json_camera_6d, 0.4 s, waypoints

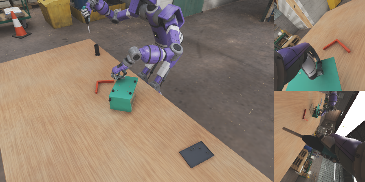R -469 -616 1481, -79 60 -17, 55 54 -64, 0, tips 64 96 79, 21 35 81, 5 31 73, -11 24 54. L -121 -76 1200, -2 77 64, 99 -6 10, 4, tips 17 -33 107, 18 -58 108, 7 -45 62, -11 -43 55. Base. Camera 845, 0 -76 -65
{"right": {"position": [-0.469, -0.616, 1.481], "rotation": [0.288, 0.592, 0.752, 0.547, 0.543, -0.637], "gripper": 0.000, "thumb": [0.064, 0.096, 0.079], "index": [0.021, 0.035, 0.081], "middle": [0.005, 0.031, 0.073], "ring": [-0.011, 0.024, 0.054]}, "left": {"position": [-0.121, -0.076, 1.200], "rotation": [-0.116, -0.640, 0.760, 0.993, -0.062, 0.100], "gripper": 0.004, "thumb": [0.017, -0.033, 0.107], "index": [0.018, -0.058, 0.108], "middle": [0.007, -0.045, 0.062], "ring": [-0.011, -0.043, 0.055]}, "base": [0.000, 0.000, 0.000]}

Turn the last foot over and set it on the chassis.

{"right": {"position": [-0.469, -0.617, 1.481], "rotation": [0.292, 0.589, 0.753, 0.547, 0.543, -0.637], "gripper": 0.000, "thumb": [0.064, 0.095, 0.080], "index": [0.021, 0.034, 0.075], "middle": [0.005, 0.031, 0.067], "ring": [-0.011, 0.027, 0.051]}, "left": {"position": [-0.122, -0.069, 1.207], "rotation": [-0.118, -0.640, 0.759, 0.993, -0.061, 0.103], "gripper": 0.000, "thumb": [0.018, -0.039, 0.103], "index": [0.019, -0.051, 0.103], "middle": [0.007, -0.045, 0.062], "ring": [-0.011, -0.044, 0.055]}, "base": [0.000, 0.000, 0.000]}
